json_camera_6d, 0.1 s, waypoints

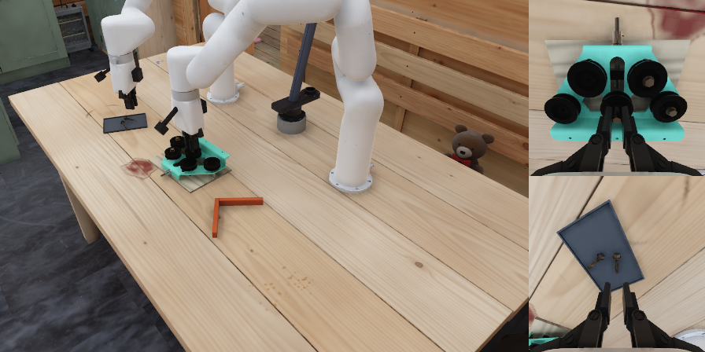R -458 -257 1505, 0 78 62, 19 -61 77, 16. L -217 -105 1310, 0 79 61, -69 -44 57, 13. Camera 810, 0 -79 -62
{"right": {"position": [-0.458, -0.257, 1.505], "rotation": [-0.982, -0.114, 0.150, 0.188, -0.611, 0.769], "gripper": 0.016}, "left": {"position": [-0.217, -0.105, 1.310], "rotation": [-0.722, 0.424, -0.547, -0.692, -0.437, 0.574], "gripper": 0.013}}

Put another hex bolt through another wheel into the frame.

{"right": {"position": [-0.457, -0.257, 1.505], "rotation": [-0.982, -0.114, 0.150, 0.188, -0.611, 0.769], "gripper": 0.016}, "left": {"position": [-0.217, -0.103, 1.312], "rotation": [-0.722, 0.414, -0.554, -0.692, -0.438, 0.574], "gripper": 0.000}}
